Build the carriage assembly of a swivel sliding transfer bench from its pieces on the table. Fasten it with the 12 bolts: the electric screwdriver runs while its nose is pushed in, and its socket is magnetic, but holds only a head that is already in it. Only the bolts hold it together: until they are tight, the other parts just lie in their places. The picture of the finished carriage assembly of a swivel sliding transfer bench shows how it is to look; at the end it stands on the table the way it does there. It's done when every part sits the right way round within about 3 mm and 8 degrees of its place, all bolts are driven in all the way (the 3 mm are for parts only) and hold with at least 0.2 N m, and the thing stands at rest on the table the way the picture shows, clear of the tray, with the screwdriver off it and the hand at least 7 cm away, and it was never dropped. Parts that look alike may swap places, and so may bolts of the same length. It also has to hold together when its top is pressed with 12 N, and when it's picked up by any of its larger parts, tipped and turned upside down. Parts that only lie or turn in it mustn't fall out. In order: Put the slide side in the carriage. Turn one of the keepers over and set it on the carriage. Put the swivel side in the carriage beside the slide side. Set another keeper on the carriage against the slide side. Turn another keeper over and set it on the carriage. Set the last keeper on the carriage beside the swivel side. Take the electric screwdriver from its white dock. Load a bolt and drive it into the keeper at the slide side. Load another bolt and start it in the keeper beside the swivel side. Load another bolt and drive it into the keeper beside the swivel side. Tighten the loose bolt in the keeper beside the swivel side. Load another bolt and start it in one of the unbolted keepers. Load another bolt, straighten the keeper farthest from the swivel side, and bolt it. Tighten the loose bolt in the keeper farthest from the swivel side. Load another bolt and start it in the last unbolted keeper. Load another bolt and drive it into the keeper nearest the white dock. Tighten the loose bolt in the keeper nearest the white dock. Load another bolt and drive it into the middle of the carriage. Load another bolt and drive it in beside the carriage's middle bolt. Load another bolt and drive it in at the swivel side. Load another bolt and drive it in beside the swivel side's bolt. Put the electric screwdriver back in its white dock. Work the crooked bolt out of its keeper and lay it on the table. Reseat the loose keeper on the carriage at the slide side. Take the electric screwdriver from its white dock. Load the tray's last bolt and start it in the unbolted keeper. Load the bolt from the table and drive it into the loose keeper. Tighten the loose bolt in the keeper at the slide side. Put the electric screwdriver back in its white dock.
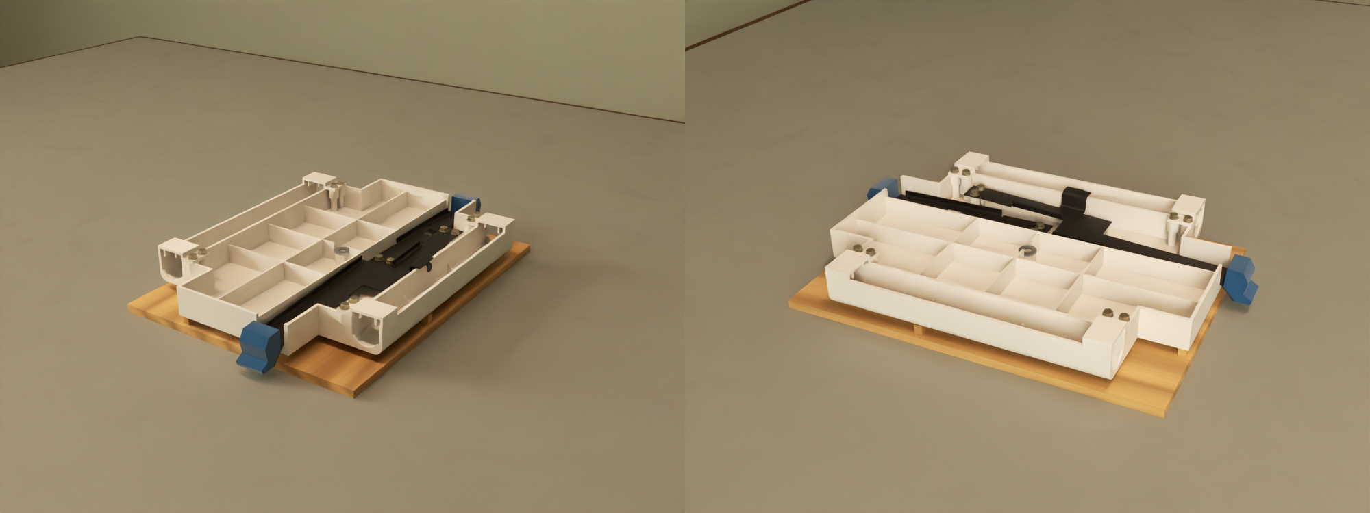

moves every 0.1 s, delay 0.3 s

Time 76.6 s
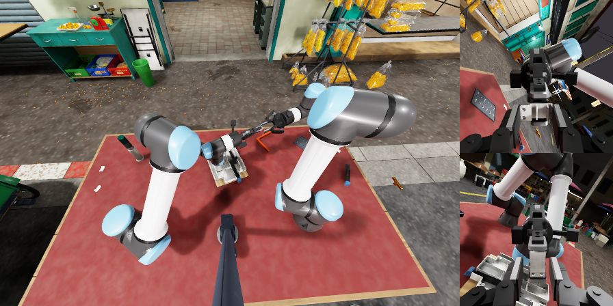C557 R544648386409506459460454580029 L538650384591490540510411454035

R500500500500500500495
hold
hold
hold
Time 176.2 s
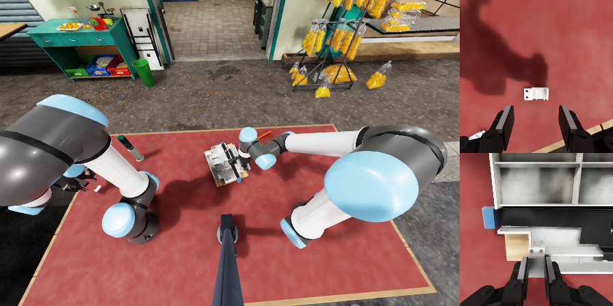C557 R521702358501600500463500593017 L309700330500600502456501410050

hold
R500501500
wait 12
R500500500
R500499500500500499514
R500499500500500499504
R500500500500500500500
hold
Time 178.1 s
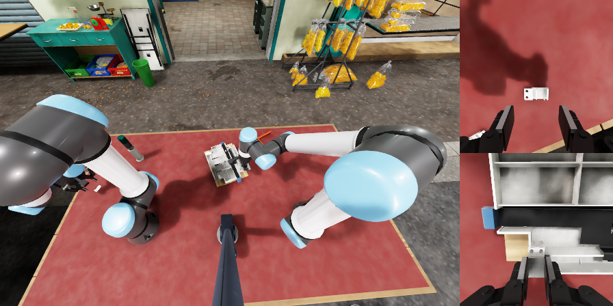C557 R521702358501600500463501593030 L309700330500600502456501410050

R500501500500500500508
hold
hold
hold
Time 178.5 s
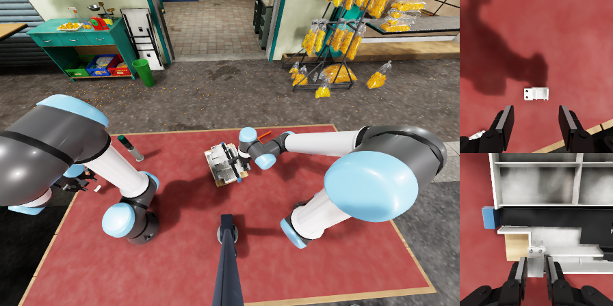C557 R521703358501600500463501593026 L309700330500600502456501410050

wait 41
R501500500500501501500
R501501499500501501494
R501501499500501501500
R500500500
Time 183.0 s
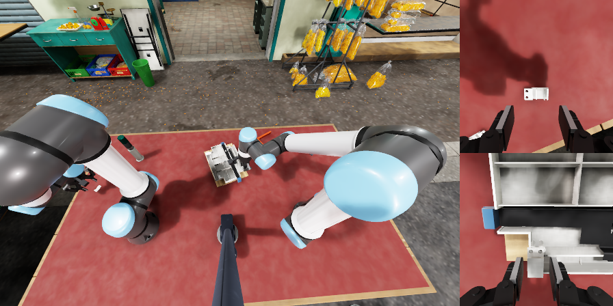C557 R521703358501600500464500593029 L309700330500600502456501410050

hold
R500500500500500500477
hold
hold
